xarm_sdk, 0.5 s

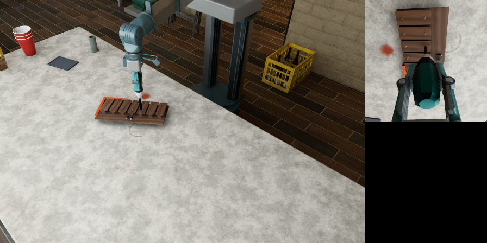R 849 258 182, 1 1 -100, 80 60 2, 33. Base. Camera 1465 1122 936, -52 -51 -68, -70 72 0
arm.set_servo_cartesian([849.0, 257.7, 181.8, 179.1, -0.2, 126.8])
arm.set_gripper_position(295)
base.move(0.0, 0.0, 0.0)

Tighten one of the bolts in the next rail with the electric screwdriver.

arm.set_servo_cartesian([848.6, 257.6, 184.0, 179.1, -0.2, 126.8])
arm.set_gripper_position(133)
